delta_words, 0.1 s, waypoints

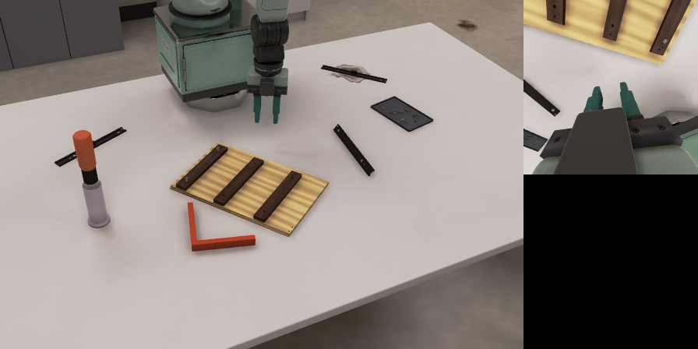R 30 798 1224, 0 100 -8, -100 0 6, 34. Camera 884, 1 63 78, 100 -2 0

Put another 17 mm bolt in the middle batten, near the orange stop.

R right 41 up 2 away 15 tipaway 8 ccw 27 tipleft 1
